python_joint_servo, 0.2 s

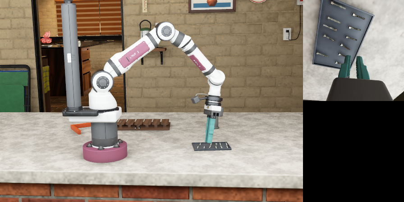R joints 73 48 91 -25 60 -13, 93 -399 41, -17 13 -98, -93 -36 11, 11. Camera -1460 -347 487, 98 11 -18, 11 -99 -2
arm.servo_j([1.272, 0.834, 1.586, -0.435, 1.045, -0.232])
arm.gripper.move(0.011)

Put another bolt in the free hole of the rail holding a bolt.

arm.servo_j([1.220, 0.894, 1.478, -0.551, 1.226, -0.337])
